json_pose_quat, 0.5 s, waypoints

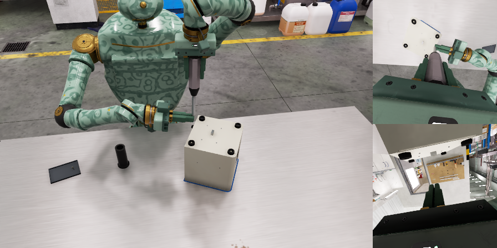R 509 161 1036, 9 99 -10, -100 9 1, 2. L 511 171 1209, -1 0 -100, -9 -100 0, 34. Base. Camera 1255 89 1667, -75 6 -66, 8 100 0
{"right": {"position": [0.509, 0.161, 1.036], "rotation": [0.493, -0.499, 0.550, 0.453], "gripper": 0.002}, "left": {"position": [0.511, 0.171, 1.209], "rotation": [0.001, 0.999, -0.044, -0.005], "gripper": 0.034}, "base": [0.000, 0.000, 0.000]}

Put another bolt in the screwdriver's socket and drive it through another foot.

{"right": {"position": [0.509, 0.161, 1.042], "rotation": [0.496, -0.497, 0.546, 0.456], "gripper": 0.000}, "left": {"position": [0.511, 0.171, 1.207], "rotation": [0.002, 0.999, -0.044, -0.004], "gripper": 0.023}}
